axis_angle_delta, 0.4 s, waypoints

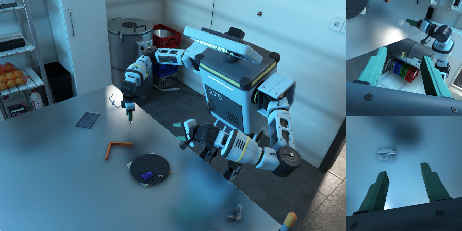R 432 -424 78, 0 -4 -100, 32 95 -4, 49. L 469 62 308, 0 -86 -50, 1 -50 86, 51. Base. Camera 1125 766 1113, -53 -60 -60, -77 63 5

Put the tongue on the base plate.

right position: -2.4 -3.0 -0.6; rotation: 0.12 -0.03 -0.99 17.3
left position: 0.0 0.0 0.0; rotation: 0.48 0.10 0.87 0.1
base: 0.0 0.0 0.0
